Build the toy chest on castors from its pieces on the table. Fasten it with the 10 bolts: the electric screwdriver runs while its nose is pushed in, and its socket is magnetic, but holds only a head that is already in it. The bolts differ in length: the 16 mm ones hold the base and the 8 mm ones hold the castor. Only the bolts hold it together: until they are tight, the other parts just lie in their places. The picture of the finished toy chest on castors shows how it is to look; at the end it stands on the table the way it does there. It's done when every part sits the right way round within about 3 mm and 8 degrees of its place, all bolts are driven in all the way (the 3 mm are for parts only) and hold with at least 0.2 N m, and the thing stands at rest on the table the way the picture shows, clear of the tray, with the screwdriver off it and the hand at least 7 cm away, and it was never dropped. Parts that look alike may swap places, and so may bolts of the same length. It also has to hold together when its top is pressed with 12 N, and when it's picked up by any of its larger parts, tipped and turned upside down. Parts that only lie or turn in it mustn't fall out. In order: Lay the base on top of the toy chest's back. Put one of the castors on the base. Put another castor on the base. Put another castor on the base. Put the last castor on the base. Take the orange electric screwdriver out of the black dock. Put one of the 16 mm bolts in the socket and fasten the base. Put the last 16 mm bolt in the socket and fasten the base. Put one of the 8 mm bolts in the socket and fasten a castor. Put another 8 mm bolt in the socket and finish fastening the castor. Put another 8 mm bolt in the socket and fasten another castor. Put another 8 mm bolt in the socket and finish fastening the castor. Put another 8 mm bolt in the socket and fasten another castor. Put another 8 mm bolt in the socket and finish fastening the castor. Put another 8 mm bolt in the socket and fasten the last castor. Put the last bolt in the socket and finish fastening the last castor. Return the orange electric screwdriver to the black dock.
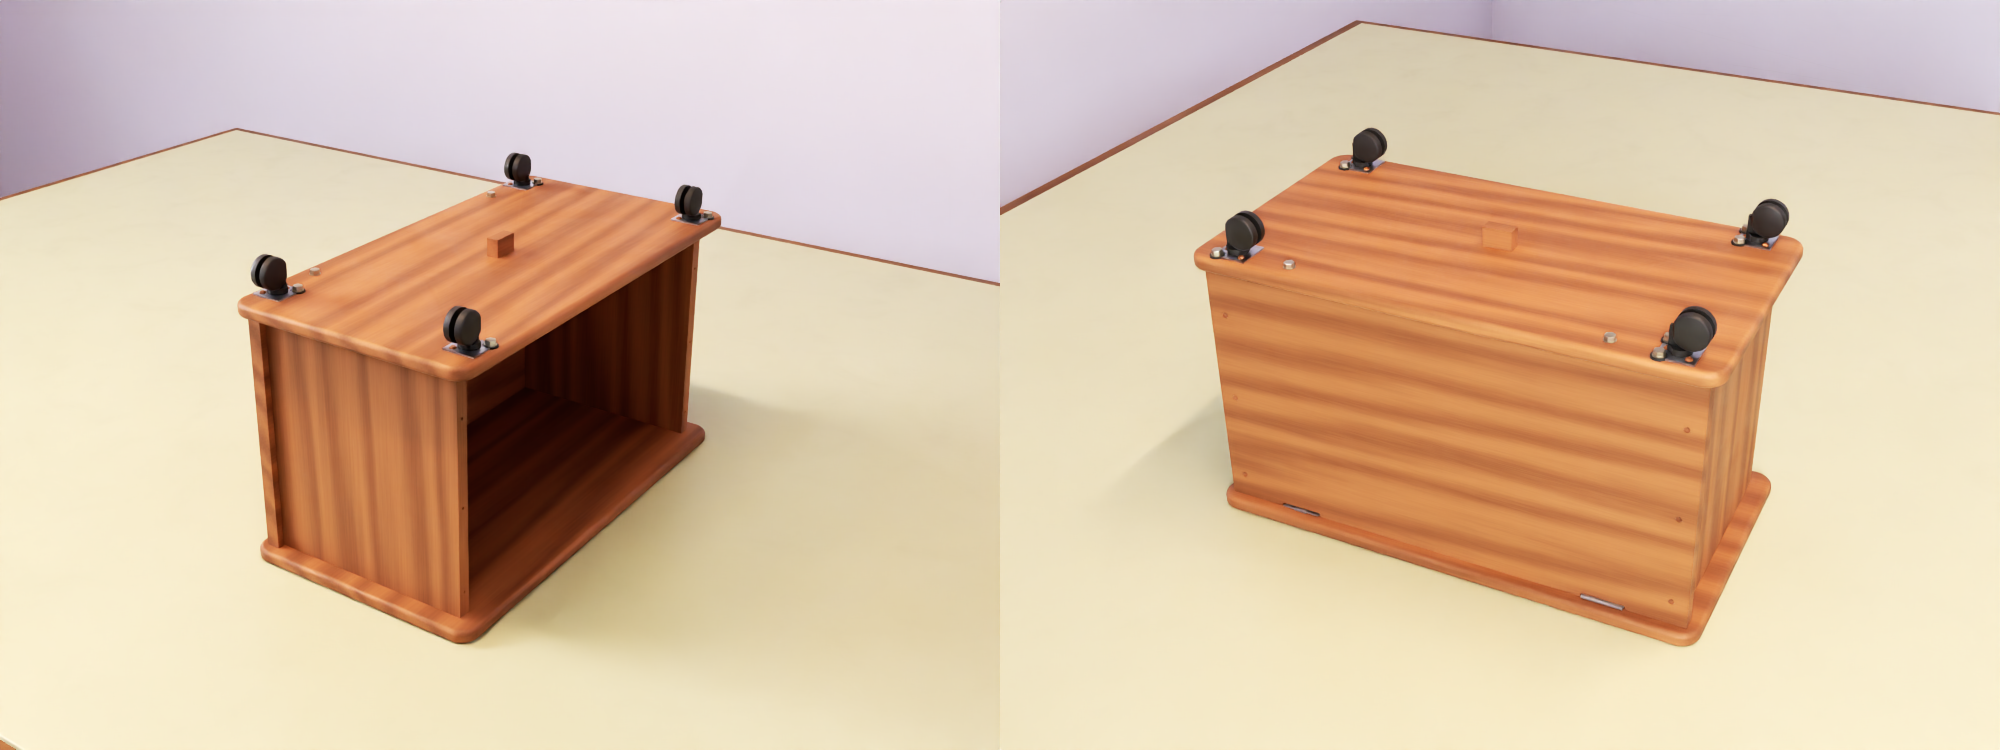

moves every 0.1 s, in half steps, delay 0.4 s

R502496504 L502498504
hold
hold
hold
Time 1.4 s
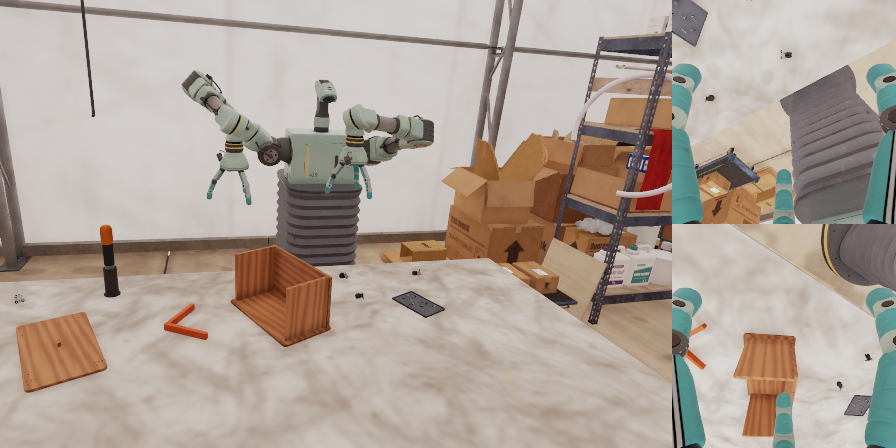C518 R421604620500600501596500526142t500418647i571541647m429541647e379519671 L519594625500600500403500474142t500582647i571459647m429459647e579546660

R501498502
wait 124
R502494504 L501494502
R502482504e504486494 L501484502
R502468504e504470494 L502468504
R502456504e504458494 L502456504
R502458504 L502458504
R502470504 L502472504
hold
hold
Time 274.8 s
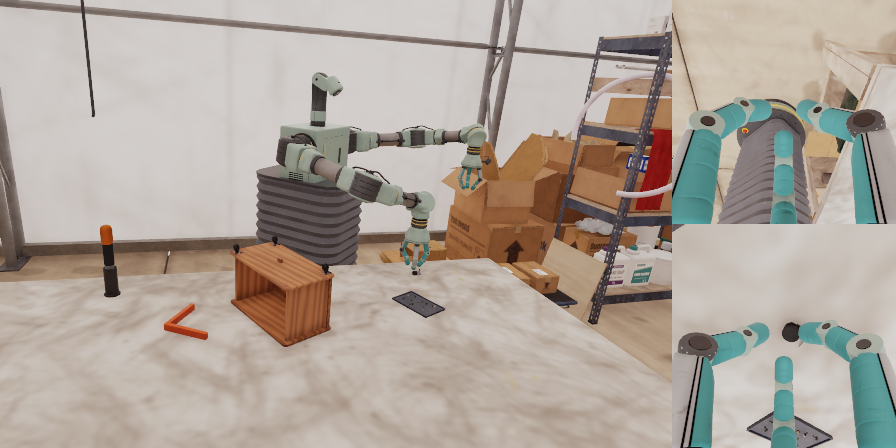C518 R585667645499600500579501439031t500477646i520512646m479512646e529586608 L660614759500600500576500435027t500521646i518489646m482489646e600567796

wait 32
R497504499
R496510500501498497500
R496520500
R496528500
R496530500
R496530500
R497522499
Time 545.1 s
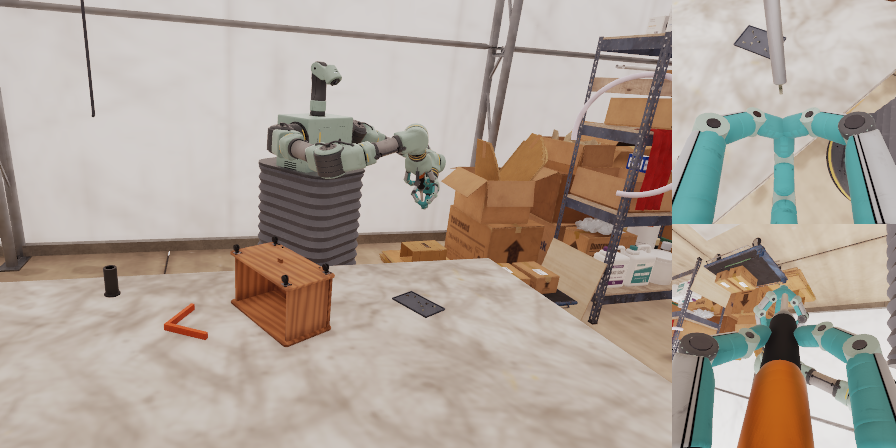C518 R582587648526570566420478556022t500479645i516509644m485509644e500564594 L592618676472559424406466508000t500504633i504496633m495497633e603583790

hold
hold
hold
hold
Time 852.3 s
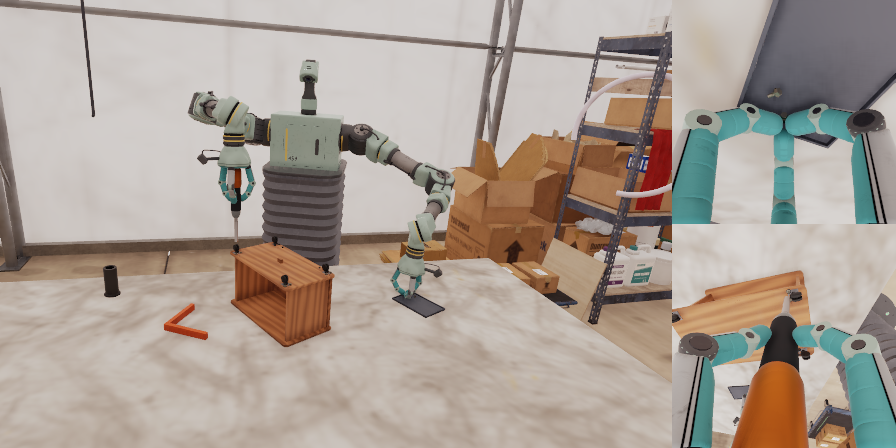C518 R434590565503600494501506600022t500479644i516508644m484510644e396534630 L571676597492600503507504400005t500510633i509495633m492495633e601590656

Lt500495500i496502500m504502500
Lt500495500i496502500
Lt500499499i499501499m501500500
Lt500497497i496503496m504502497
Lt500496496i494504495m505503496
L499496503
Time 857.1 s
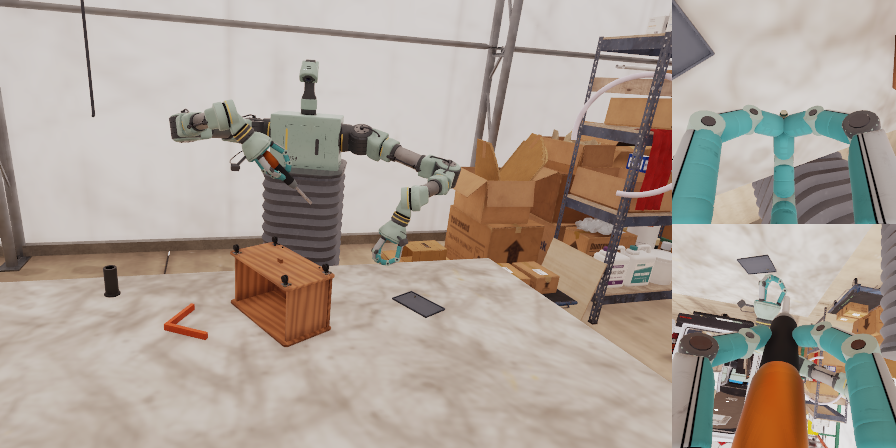C518 R465577590569571513502479598022t500479644i516508644m484510644e378551634 L543646598462592493430466437000t500507633i507496633m494496632e606581659

L400426505437578520500
L401428507434574519500
L399426507432572518500
L401424507429570517500
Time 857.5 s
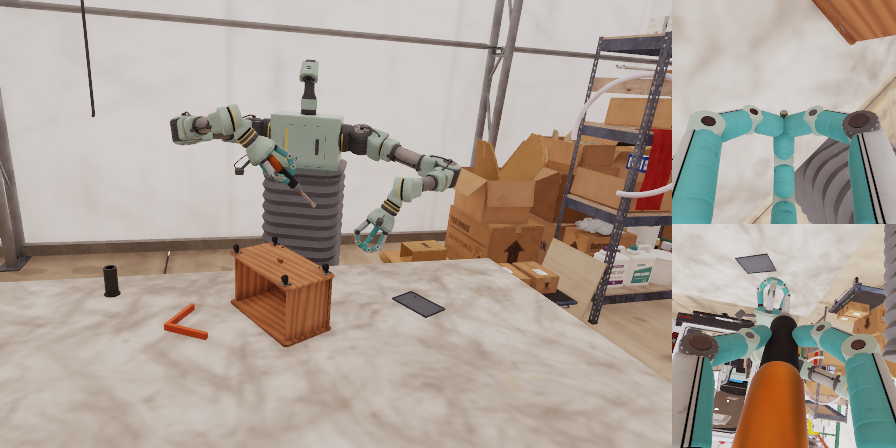C518 R468579591570570513502479598022t500479644i516508644m484510644e379553633 L529635598448584488417446483000t500507633i507496633m494496632e606580659

L405424505426566516500
L413430504430558514500
L424440504437548511500
L441452503450536510500
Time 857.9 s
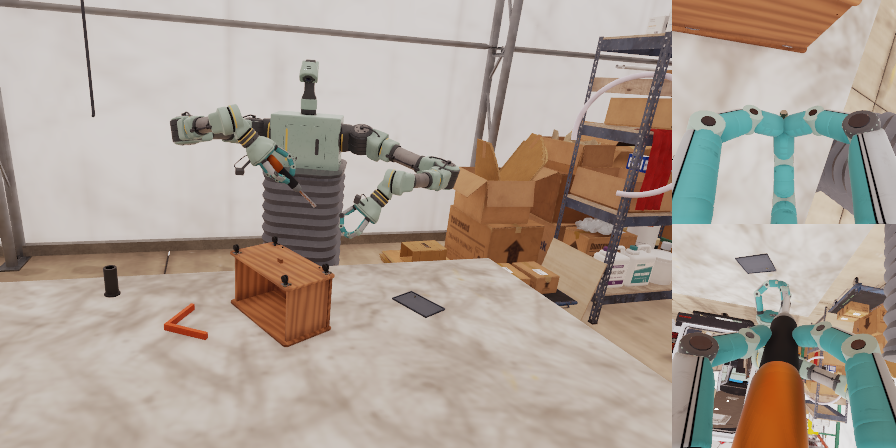C518 R468579591570570513502479598022t500479644i516508644m484510644e379553633 L513624598435574484426442534000t500507633i507496633m494496632e604581656

L458466504464526506500
Ri467483473 L476478504
hold
hold
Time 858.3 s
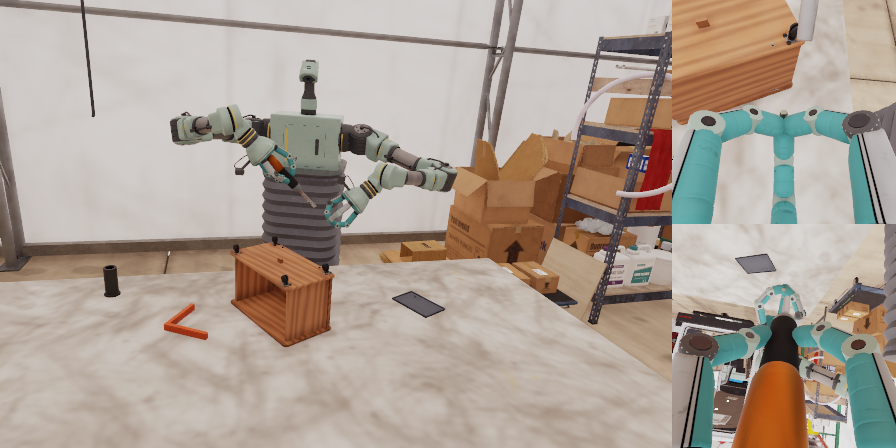C518 R468579591570570513502479598022t500479644i516508644m484510644e379553633 L500614598425563481446457572000t500507633i507496633m494496632e601583652

Ri467482473
hold
hold
hold
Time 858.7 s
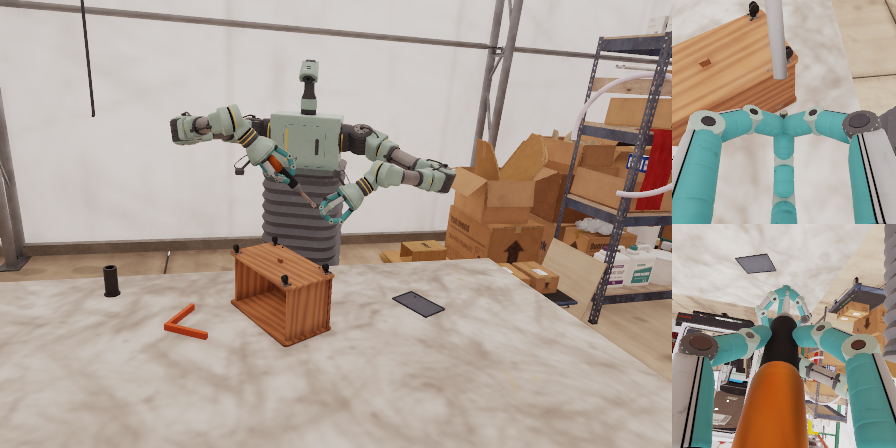C518 R468579591570570513502479598022t500479644i516508644m484510644e379553633 L496611598422559480453466581000t500507633i507496633m494496632e599584651

Rm532479473
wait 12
R500498504m532480473
R505504507
R509510507
R515516509
R516518508
R515516509
R512512508
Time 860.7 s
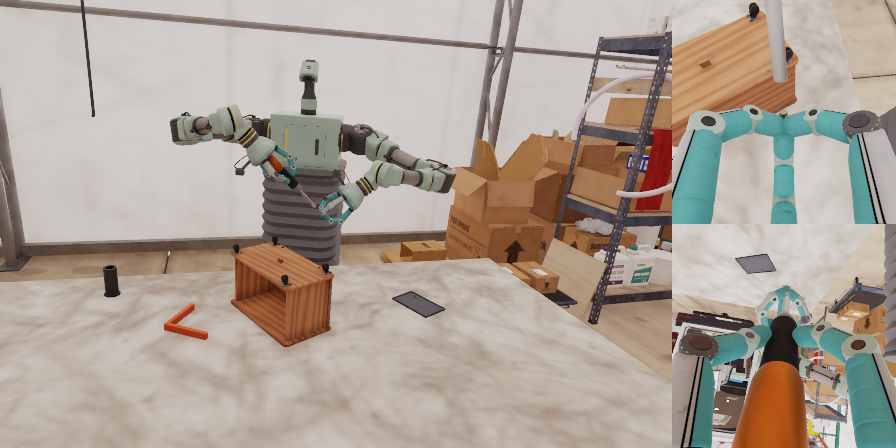C518 R468579591570570513502479598022t500479644i516508644m484510644e379553633 L496611598422559480453466581000t500507633i507496633m494496632e599584651

R507506506
R505504507
R504502505
R504502505
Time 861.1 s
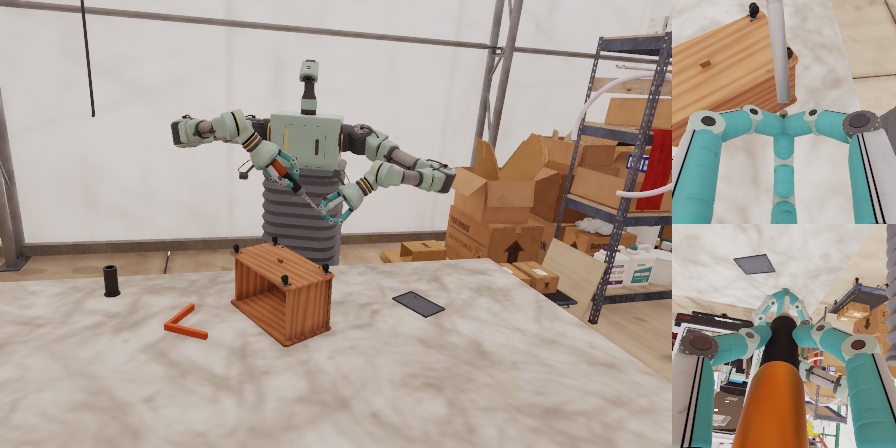C518 R471582592570570514502479598022t500479644i516508644m484510644e380555632 L496611598422559480453466581000t500507633i507496633m494496632e599584651

R504502505
R504502505
R504502505
R504502505
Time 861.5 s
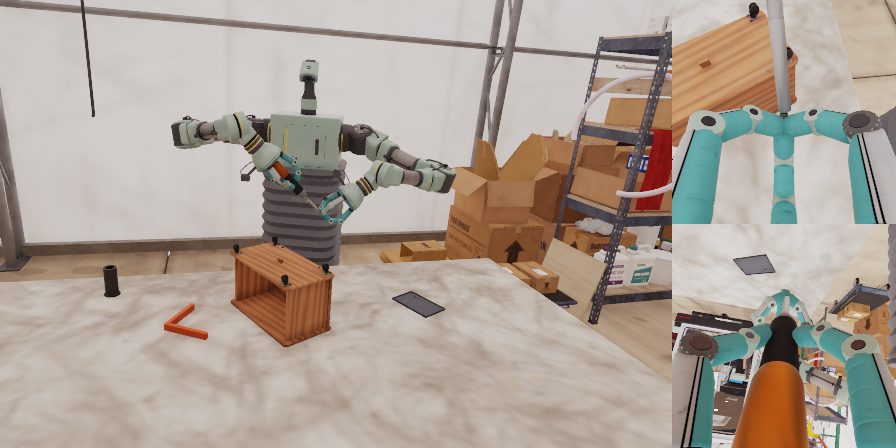C518 R472584593570570513502479598022t500479644i516508644m484510644e380556632 L496611598422559480453466581000t500507633i507496633m494496632e599584651

R505504507 L497494503
R505504507 L497494503
R507504506
R508504508 Lt500496498
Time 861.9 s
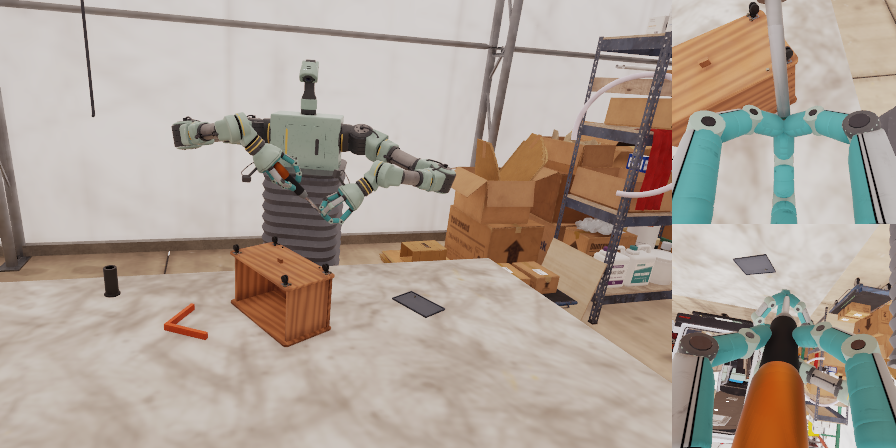C518 R473584593570570513502479598022t500479644i516508644m484510644e381557632 L497611598422559480453466581000t500507633i507496633m494496632e599584651

R508506508500500500500
R508506508
hold
R505504507
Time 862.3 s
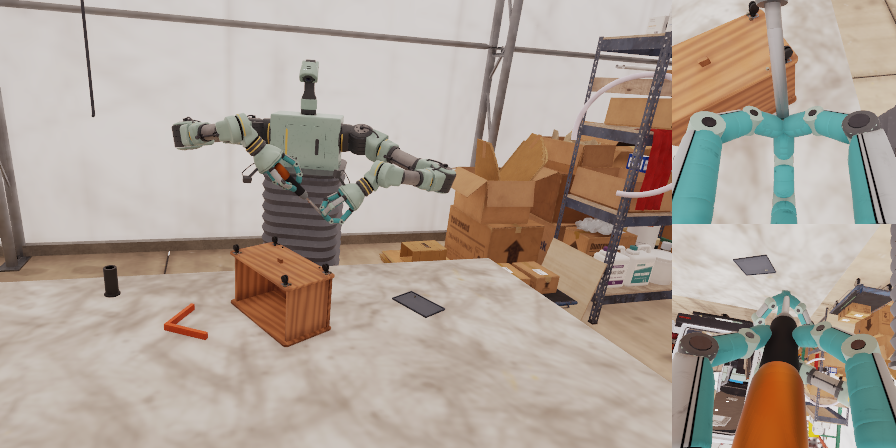C518 R473585593570571513503479598022t500479644i516508644m484510644e381557632 L497611599422559480453465581000t500507632i506495633m494496632e600584651

R505502507 L494494502t500496497i495505496m506503496
Lt500495497m506504496
Lt500496498
L494494500t500497498i497505497m505502497
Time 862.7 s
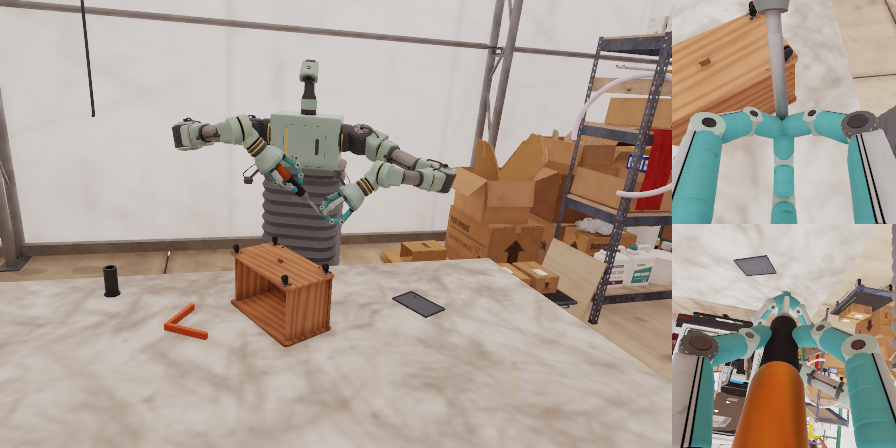C518 R474586593570571513503480598022t500479644i516508644m484510644e381557632 L497611599422559480453465581000t500506633i506495633m494496632e600584651

hold
hold
hold
L494492502500500494500
L494492502501500487500
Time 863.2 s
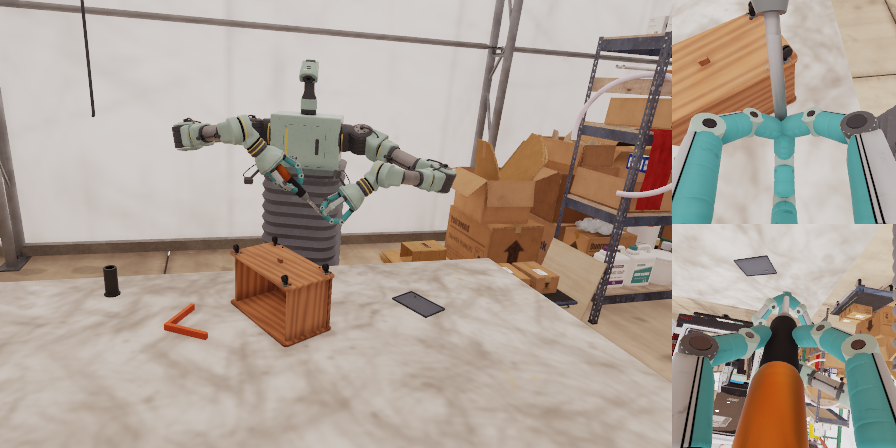C518 R474586593570571512503480598022t500479644i516508644m484510644e381558632 L497611599422559480453465581000t500506632i505494633m494497632e600584651

L494490502500500478500
L494490502499502472500
L494490500492508480500i496505496
L496492500485516491500t500496497m506503496
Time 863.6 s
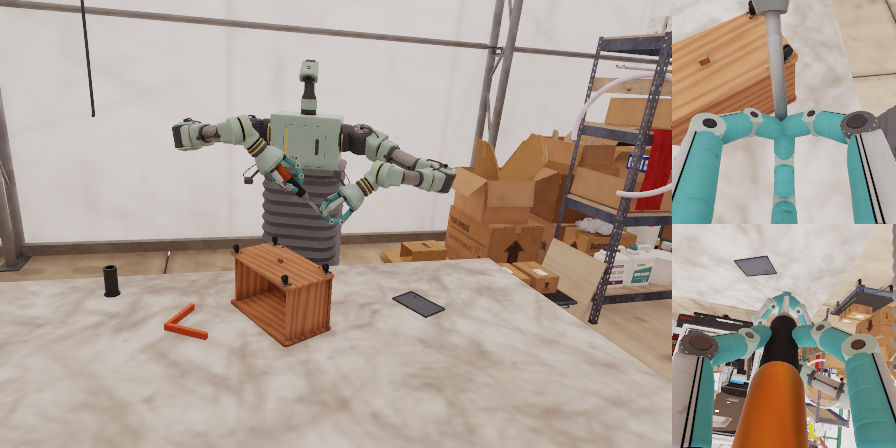C518 R474586593570571512503480598022t500479644i516508644m485510644e381558632 L497611599423560480453466581000t500506632i505494632m494497632e600584651

L496494500480520508500i495506495m507504496
L496496500480520524500t500495496i494506494m508504495
L496496500486512534500t500494496i493507494m509504494
L494498500495502539500t500494495i493507493m509505493
